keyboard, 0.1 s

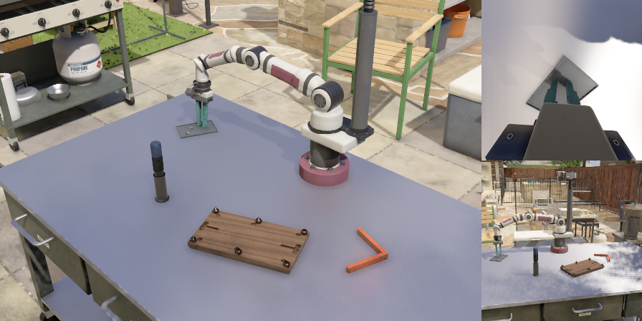R -187 1096 2075, -7 99 -8, 79 0 -62, 18. Camera 1114, -2 52 85, 100 3 0

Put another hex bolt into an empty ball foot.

> d1 r5 s1 i1 q3 x18
